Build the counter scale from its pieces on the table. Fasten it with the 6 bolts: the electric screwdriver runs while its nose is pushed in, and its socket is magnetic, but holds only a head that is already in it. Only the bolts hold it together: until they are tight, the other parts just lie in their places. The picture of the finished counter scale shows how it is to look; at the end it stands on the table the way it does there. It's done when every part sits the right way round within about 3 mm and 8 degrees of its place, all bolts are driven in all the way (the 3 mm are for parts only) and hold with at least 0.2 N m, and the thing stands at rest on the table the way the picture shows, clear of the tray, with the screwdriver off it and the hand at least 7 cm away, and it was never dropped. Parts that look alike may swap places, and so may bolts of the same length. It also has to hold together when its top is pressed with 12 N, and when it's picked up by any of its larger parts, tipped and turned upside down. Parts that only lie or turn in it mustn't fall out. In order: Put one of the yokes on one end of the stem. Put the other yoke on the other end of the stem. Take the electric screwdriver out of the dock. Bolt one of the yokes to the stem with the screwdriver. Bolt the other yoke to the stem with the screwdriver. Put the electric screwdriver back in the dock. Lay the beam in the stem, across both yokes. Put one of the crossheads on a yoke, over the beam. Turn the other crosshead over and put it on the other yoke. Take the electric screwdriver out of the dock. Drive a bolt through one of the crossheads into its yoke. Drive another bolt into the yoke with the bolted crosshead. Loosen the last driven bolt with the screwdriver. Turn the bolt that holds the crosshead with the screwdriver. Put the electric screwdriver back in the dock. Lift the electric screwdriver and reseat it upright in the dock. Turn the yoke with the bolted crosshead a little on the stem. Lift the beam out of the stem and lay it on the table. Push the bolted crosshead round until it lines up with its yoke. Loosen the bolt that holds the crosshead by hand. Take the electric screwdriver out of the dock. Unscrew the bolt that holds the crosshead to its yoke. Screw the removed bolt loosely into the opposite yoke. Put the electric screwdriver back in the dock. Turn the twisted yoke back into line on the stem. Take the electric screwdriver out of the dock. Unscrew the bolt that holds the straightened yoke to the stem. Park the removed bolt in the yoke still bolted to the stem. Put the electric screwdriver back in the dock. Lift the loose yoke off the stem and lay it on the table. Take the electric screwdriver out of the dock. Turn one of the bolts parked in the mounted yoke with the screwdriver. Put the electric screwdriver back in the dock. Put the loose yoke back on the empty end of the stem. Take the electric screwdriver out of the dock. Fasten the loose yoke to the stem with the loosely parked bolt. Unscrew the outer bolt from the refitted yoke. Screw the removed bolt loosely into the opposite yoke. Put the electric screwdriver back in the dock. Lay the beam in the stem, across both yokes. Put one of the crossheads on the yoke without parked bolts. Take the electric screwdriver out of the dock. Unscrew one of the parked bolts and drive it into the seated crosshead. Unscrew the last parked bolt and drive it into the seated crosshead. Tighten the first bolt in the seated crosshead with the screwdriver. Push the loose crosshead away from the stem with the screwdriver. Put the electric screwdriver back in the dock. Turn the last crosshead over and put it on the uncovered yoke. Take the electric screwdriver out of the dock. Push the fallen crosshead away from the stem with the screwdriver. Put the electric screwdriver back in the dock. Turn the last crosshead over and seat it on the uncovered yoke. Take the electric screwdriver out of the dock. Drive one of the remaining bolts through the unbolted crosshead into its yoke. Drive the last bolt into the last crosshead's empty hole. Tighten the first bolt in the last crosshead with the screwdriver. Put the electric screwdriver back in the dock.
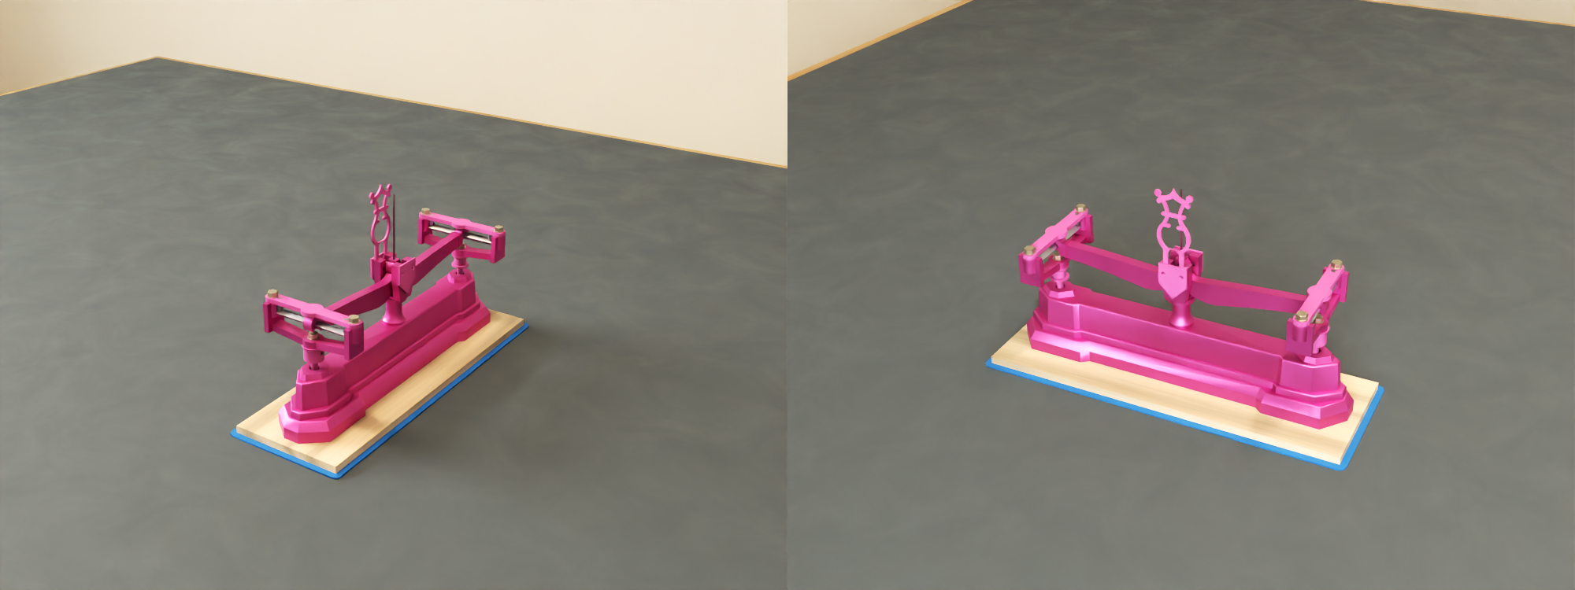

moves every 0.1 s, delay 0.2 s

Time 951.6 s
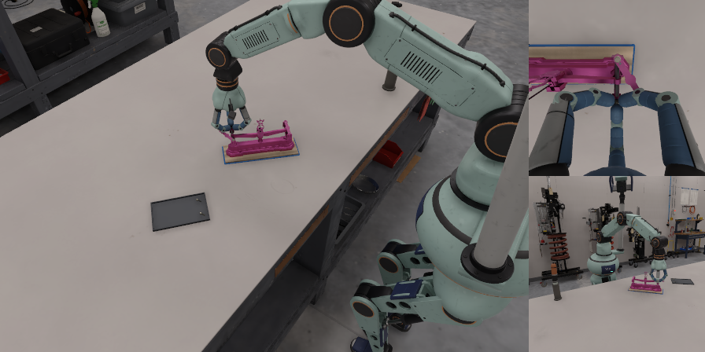C546 R472694479500600499406500534006t500488633i510506632m492504631e543593445

hold
hold
hold
hold
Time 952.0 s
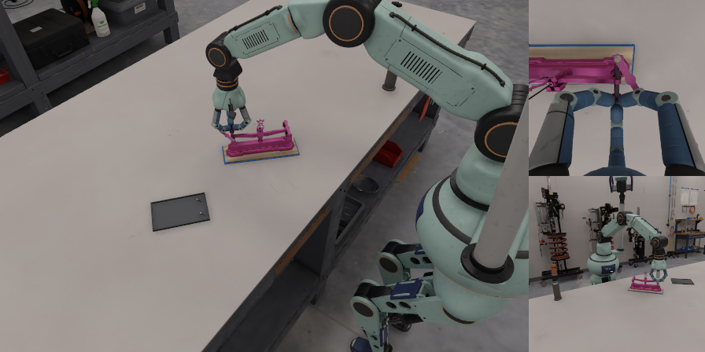C546 R472694479500600499406500534006t500488633i510506632m492504631e543593445

hold
hold
hold
hold
